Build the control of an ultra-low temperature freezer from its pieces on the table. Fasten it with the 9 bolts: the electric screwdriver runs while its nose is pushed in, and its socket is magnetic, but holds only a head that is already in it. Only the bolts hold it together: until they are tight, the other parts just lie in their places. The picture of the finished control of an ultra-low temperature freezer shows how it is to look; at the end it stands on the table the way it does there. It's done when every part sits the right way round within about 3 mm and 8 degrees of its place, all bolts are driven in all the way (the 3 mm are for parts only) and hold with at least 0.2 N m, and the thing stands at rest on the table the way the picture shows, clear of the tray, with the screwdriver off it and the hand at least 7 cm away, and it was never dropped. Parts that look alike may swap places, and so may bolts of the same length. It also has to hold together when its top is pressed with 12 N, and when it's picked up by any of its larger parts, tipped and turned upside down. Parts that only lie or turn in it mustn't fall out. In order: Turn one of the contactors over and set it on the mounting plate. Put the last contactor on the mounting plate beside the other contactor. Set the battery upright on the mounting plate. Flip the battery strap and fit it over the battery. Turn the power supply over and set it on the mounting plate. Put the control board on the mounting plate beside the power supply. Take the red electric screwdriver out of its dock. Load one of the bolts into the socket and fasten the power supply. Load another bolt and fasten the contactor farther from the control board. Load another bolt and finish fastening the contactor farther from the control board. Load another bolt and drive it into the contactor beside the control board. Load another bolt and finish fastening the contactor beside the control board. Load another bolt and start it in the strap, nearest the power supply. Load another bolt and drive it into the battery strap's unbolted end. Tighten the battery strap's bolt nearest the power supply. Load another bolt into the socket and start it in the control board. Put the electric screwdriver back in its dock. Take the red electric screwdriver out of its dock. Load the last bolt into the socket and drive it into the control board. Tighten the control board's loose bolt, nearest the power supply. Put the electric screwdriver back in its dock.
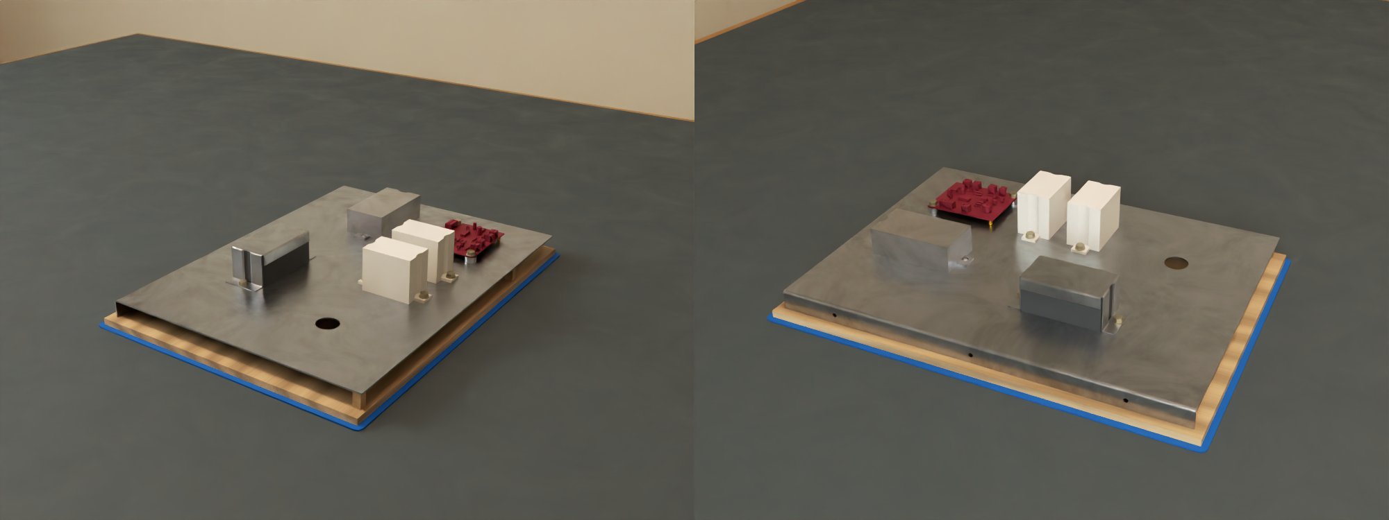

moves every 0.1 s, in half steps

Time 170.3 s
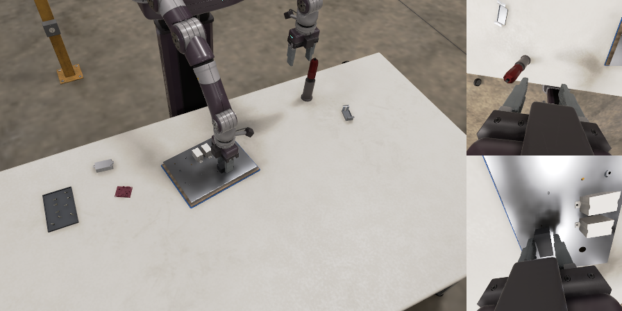C553 R499792462501600499445501583038e471688506 L565741542500600500408500460065e549619565

R498476502
R498468502
R498468502
R498478500
hold
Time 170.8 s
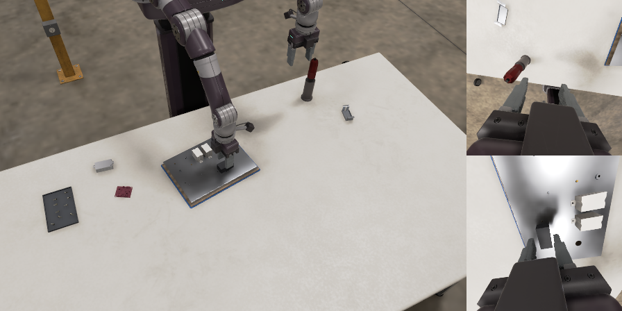C553 R499786461501600499445501583038e472680504 L565741542500600500408500460065e549619565

R498496502
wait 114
L500496502
R498496500
Le493504506
hold
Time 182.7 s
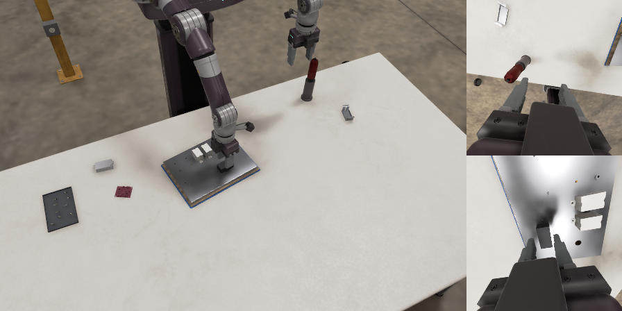C553 R499786461501600499445501583038e472679504 L565741542500600500408500460065e549620565

Re503500495 Le486510513
Le485514517
L497498503502498500500e485514517
Le488512513
R498500502 L498500502500500500500
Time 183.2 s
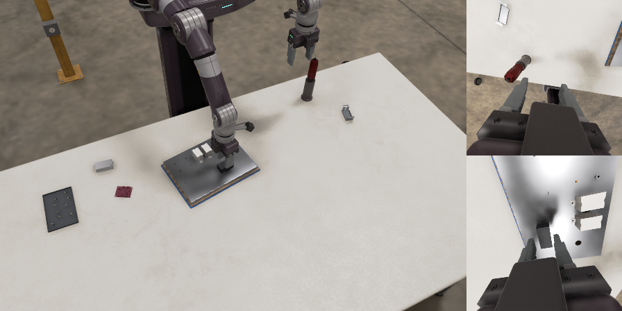C553 R499786461501600499445502583038e473678503 L565741542500600501409501459065e545622570

Le495510507
hold
hold
L498498500
hold
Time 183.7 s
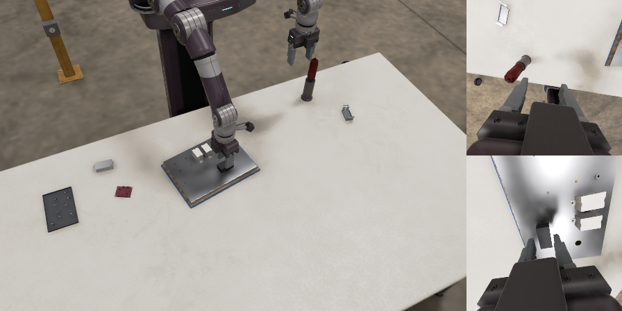C553 R499786461501600499445501583038e473678503 L565741542500600500409501459065e545623571

hold
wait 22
R498492502 L498492502
R498476502 L498476502
R495456503500496500503 L506466499500502500503
R480434511500486502500 L530480496500504500500
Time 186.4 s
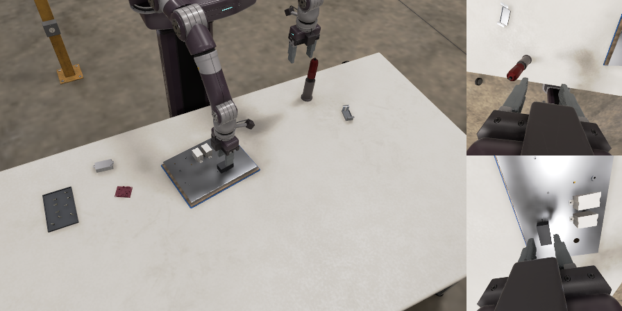C553 R499781461501600499444502583039e473673503 L566737542500600500408501460067e544621573

R463422520500474502509 L556508492500508500494
R449424529502460502500 L569538489500510500500
R437430538502450502506 L575560488500510498500
R431430540502448502500 L578568489500512498500
R429432542502448502507 L578568489500512498495
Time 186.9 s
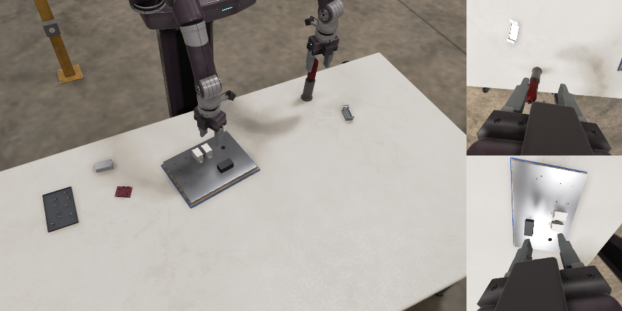C553 R486762469501600499418501557054e466647506 L584748538500600501405500468061e557633568

R429432542501446504500 L578568489500512498500
R431432541501446504506 L577568487497512497500
R435436539503450503500 L579568487497510497500
R438444534502456502500 L579568487499510496496
R453456527502464502500 L579568485500512498500
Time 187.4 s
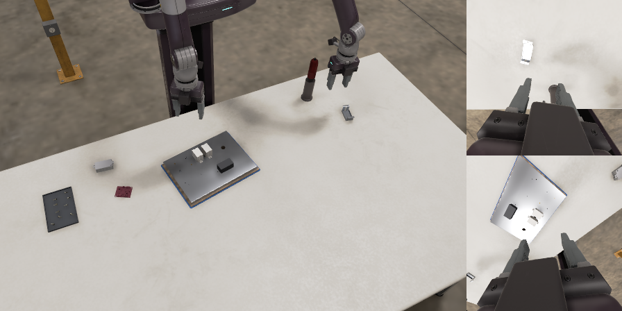C553 R468745480500600499401500513067e455627513 L606766534500600501402500478052e572656564

R469470519502476502500 L575568486500512498500
R484486510 L563564488497508497500
R493496504502498502505 L547556492497506497500
L526550496
R496500501500500500497 L510546498499502496503
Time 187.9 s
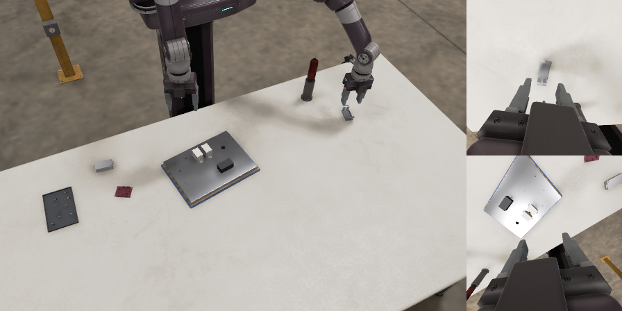C553 R465741482500600500400500502072e452623515 L620783531499600501401500485052e578681564

R496498501500500500500 L502542500
L498534500
L498518500500500498496
R498500502
hold
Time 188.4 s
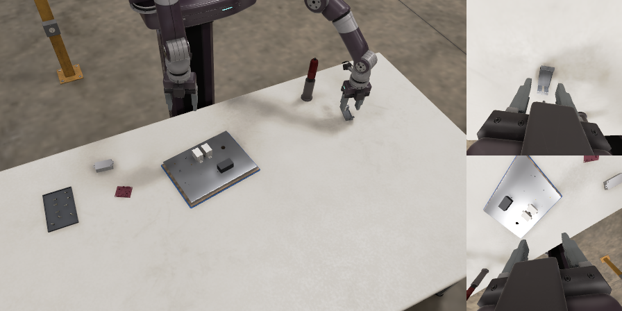C553 R465741482500600500400500502069e452623515 L621790531501600501401501486051e578689564

hold
hold
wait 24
L496512501
L498526498
L498534498498498500500
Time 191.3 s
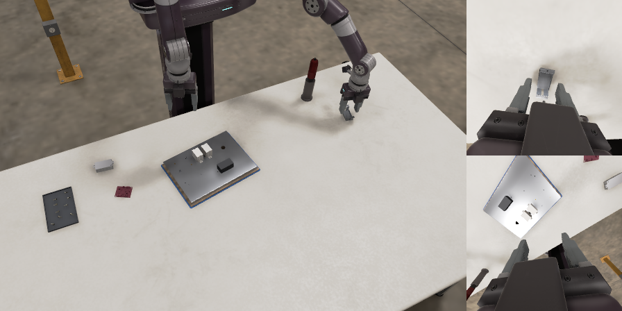C553 R464741482500600500400500502069e452623515 L621794531501600501401501486051e577693564

L498532498498498500500
L496522499
L496510501
hold
hold
hold
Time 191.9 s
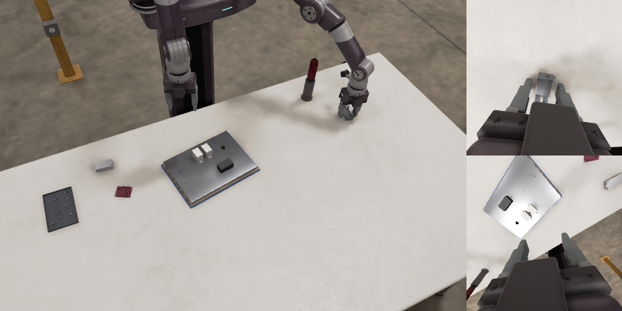C553 R465741482500600500400500502069e452623515 L621799530500600500401500485051e576701565

L498498500
L498498500500500500460
L498498500500500500460
L498496502500500500460
L497496503
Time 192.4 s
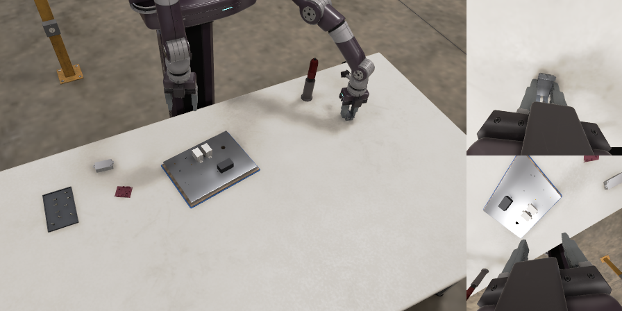C553 R465741482500600500400499502069e452623515 L621799530500600501401500485029e576701565

hold
hold
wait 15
R500498500 L498496500
R502500489496500499500 L498480500
R505504474489500496500 L497458503
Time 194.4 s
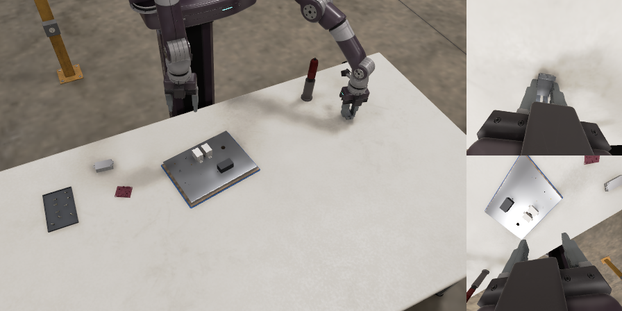C553 R465741480500600498400500502069e452623515 L621796530501600500401501485029e576699565

R511508457482500494500 L486432501500502500500
R516510439477502491500 L470416502500504500500
R519510428471502488500 L443418502500508502500
R520508420466502487500 L419430503502512502500
R519504418466502487500 L411442503502514502500
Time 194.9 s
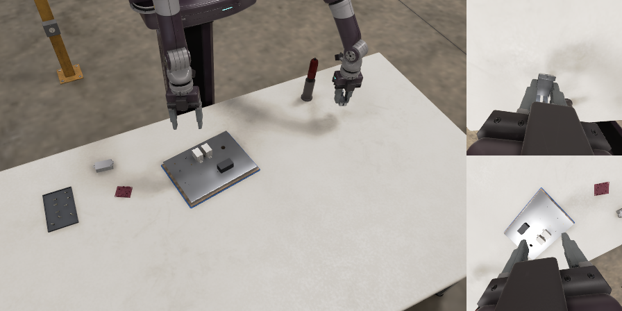C553 R470744462509596474400509502069e453628511 L608777530502600500400502492029e574670562

R519500418466502487500 L411446503500514502500
R519494418464502485500 L409448503500516502500
R518490414460502486500 L408448499500516502500
R516484415458502487500 L445462471490516492500
R516478415456502485500 L499482431475518477500
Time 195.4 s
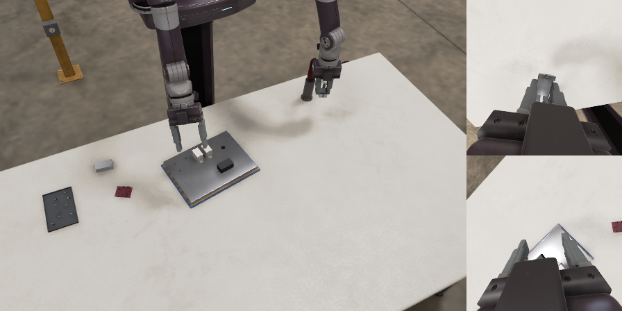C553 R475742439519581444402522499069e453636506 L589766526506600494400507507029e562651560

R521474416454500485500 L537492404464520467500
R525470419452494486500 L551492397459520464500
R535466435452482488500 L553482394459518460500
R546464455454470494500 L551470395456516456500
R552468476461462498500 L543456397455518454500
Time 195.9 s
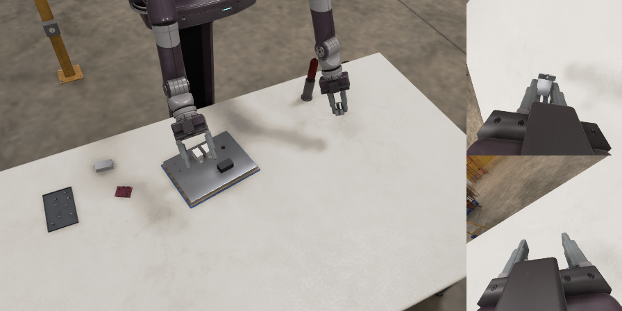C553 R485735421536550421407525473069e453646502 L602762498534583455411544514029e559656556

R556476496467460501500 L535444398455520454500e486536493
R558480512471458500500 L516438402457530454500
R558484522476456501500 L492438406463542453500
R556486531480456500500 L465442415472550457500
R552494540482458500500 L442456431479554461500
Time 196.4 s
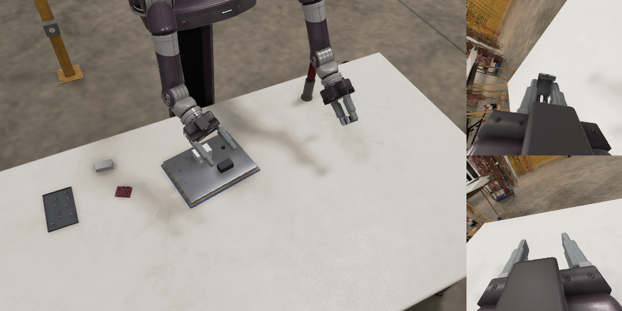C553 R500731425564534431424513436069e452652500 L600747473537548420442579520029e556663554

R547496545484458499500 L426462442483556467500
R546500549486458501500 L418470452486556472500
R541502557488458501500 L412478464487556476500
R535500560487458499500 L406482473487556478500
R532502565489458498500 L402484484488556480500
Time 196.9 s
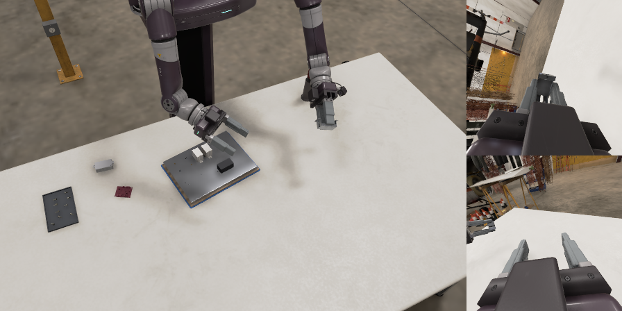C553 R512732439586527456453503412069e452656499 L577741462501531405475592530029e555666552

R529504567491458498500 L400488493490556482500
R522506571493458495500 L400492503489556486500
R516506572493458495500 L400494511489554488500
R512506575495458495500 L400496522490554490500
R508506576497458495500 L400496530488554492500
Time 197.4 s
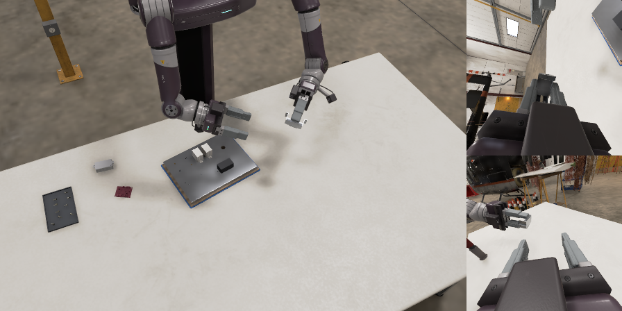C553 R517734458597522489489498401069e451660497 L550739465459525412501596527029e554669551

R501506580499458494500 L402496540489554494500
R495504581500458492500 L406498549489554496500
R490502578502458489500 L410496556488554501500
R484500577503458487500 L415490561487554505500
R481494572507462484500 L424482564486552509500
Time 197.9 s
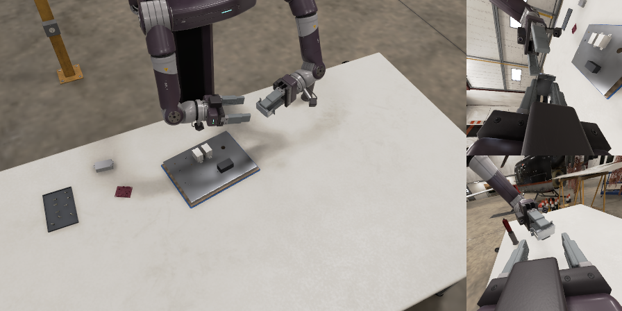C553 R516735478596513525526498403069e451666496 L527738480422516439510599512029e553672550

R479488562508468482500 L432476566483548514500
R482484547509476484500 L446474555485538516500
R484486532507482486500 L462476541487526515500
R490492519504490491500 L479482525492516510500
hold
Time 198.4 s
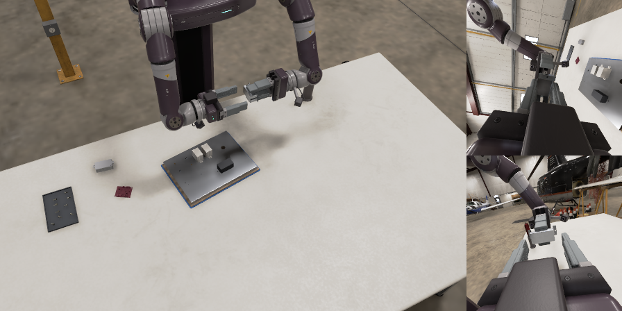C553 R512732487591501541541500409069e450672495 L517732490409501460501600501029e552675549

hold
hold
hold
L498498502
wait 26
R504498507
R514498515502502498500
